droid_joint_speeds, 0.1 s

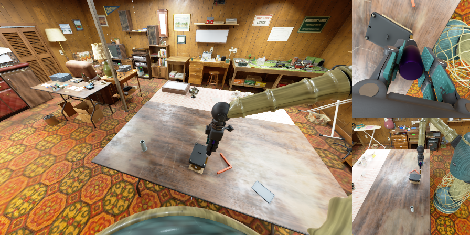R joints 138 48 35 134 103 59 -8, 531 -225 1099, 0 1 -100, -97 25 0, 33. Torso joints 773. Camera 135 -7 1632, 77 -4 -63, -6 -100 0

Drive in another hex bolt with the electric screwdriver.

[0.01, 0.01, 0.00, 0.01, 0.00, 0.00, 0.00, 1.00, 0.000]
